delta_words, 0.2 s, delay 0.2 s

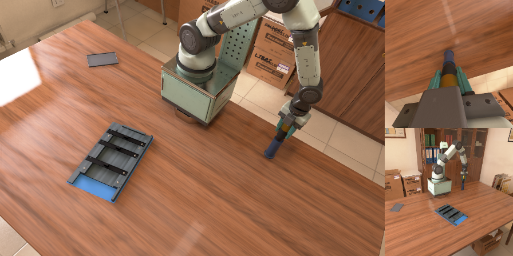R 451 778 637, 0 100 0, -71 0 71, 36. Camera 1703, 10 78 62, 99 -12 0

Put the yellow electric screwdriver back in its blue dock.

R down 1 close 36
